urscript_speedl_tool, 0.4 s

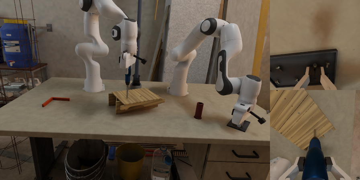R -30 241 1009, 0 100 0, -26 0 -97, 37. L 631 497 888, 0 100 0, -75 0 -66, 2. Camera 515, 2 33 94, 100 -5 0

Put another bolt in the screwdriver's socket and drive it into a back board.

speedl(in_tool([0.000, 0.000, 0.019, 0.00, 0.00, 0.00]), a=5) # right
rq_move(169) # right
speedl(in_tool([-0.038, 0.033, -0.075, 0.05, 0.22, -0.67]), a=5) # left
rq_move(254) # left
